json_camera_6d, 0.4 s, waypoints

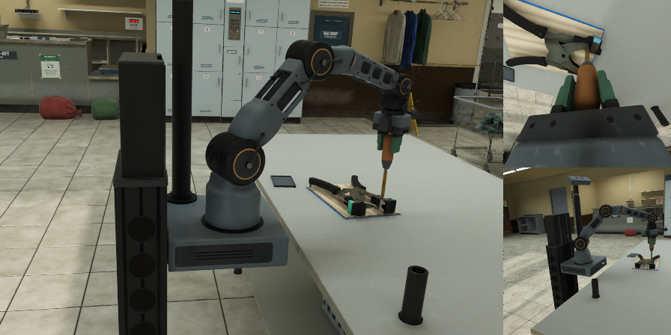R 415 -61 1508, -4 96 29, 70 23 -67, 34. Base. Camera 567, 5 -96 -29
{"arm": {"position": [0.415, -0.061, 1.508], "rotation": [0.711, -0.177, 0.680, 0.702, 0.234, -0.673], "gripper": 0.034}, "base": [0.000, 0.000, 0.000]}

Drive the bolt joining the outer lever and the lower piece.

{"arm": {"position": [0.415, -0.059, 1.505], "rotation": [0.712, -0.174, 0.681, 0.701, 0.245, -0.670], "gripper": 0.000}, "base": [0.000, 0.000, 0.000]}
